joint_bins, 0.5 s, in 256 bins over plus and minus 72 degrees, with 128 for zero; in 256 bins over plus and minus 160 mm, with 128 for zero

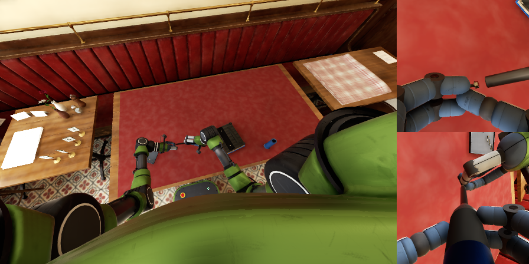R joints -16 -12 108 7 -87 -52, 429 -22 918, 32 71 -63, 21 60 78, 19, tips 0 -17 127, 12 20 131, -12 16 130. L joints 5 3 68 62 -98 28, 467 75 828, 27 -59 -76, -64 -70 31, 0, tips 0 3 128, 12 -3 130, -12 -3 130. Torso joints 752. Base. Camera 94 -14 1737, 43 -10 -90, -23 -97 0

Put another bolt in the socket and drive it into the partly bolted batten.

128 128 128 128 128 128 7 128 128 128 128 128 129 128 128 128 127 127 130 129 128 130 0 128 128 128 128 128 128 128 128 128 128 128 128 128
